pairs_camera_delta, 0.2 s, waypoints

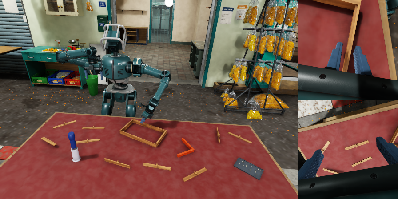R -434 -172 1392, -3 89 46, 100 6 -5, 110. L -50 174 1421, -40 71 58, 48 -38 79, 25. Base. Camera 1625, 3 -88 -47

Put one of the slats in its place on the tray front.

R: position x=-87 y=+39 z=+11 rotation rx=+0.0 ry=+0.0 rz=+0.1 | L: position x=-63 y=-24 z=-18 rotation rx=-7.6 ry=+8.0 rz=+1.8 grip=-1
